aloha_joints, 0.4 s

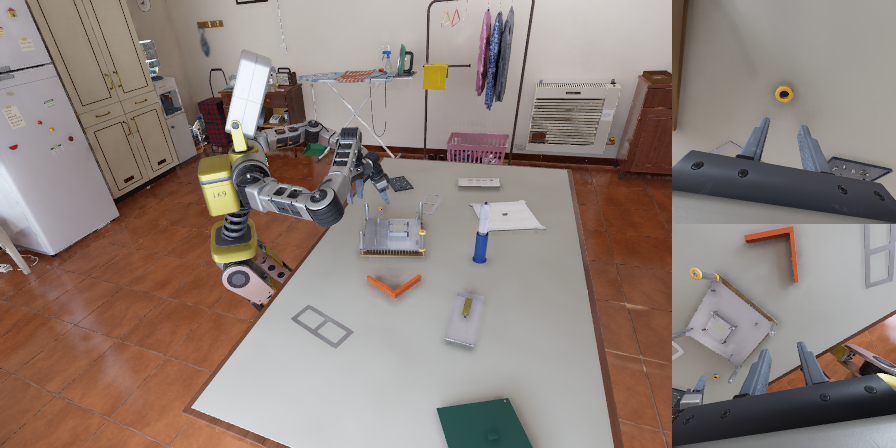R joints 96 58 -73 117 -77 108 -58, 370 -231 270, 0 0 -100, -86 -50 0, 37. L joints 90 17 -116 64 -93 55 -130, 605 119 42, 29 0 -96, 3 100 1, 40. Torso joints 369. Base. Camera 72 -1347 873, 17 84 -52, 96 -25 -9
[1.564, 0.293, -2.019, 1.113, -1.626, 0.959, -2.273, 0.36, 1.673, 1.004, -1.275, 2.040, -1.339, 1.881, -1.016, 0.33, 0.369, 0.000, 0.000, 0.000]

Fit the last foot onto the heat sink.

[1.474, 0.177, -1.941, 0.834, -1.380, 1.216, -2.543, 0.36, 1.673, 1.004, -1.275, 2.041, -1.339, 1.881, -1.015, 0.33, 0.369, 0.000, 0.000, 0.000]
